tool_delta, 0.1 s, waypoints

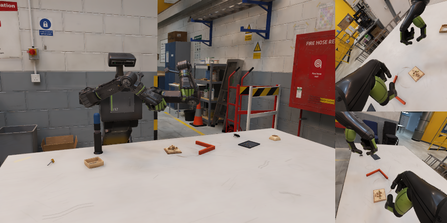R -48 242 1237, 16 91 39, 96 -4 -29, 7, tips 18 31 107, 18 63 108, 6 43 74, -10 40 66, -22 39 60. L 89 206 1357, 0 100 0, -10 0 100, 5, tips 18 -32 106, 18 -62 108, 7 -44 74, -10 -40 66, -21 -39 60. Base. Camera 468, 0 19 98, 100 -1 0

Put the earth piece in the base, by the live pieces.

R500500500499500500499t500501500i500500500m500500499r500500499l500501499 L500501501500500500500t500500500i500500500m500500500r500501500l501499500 B498469500
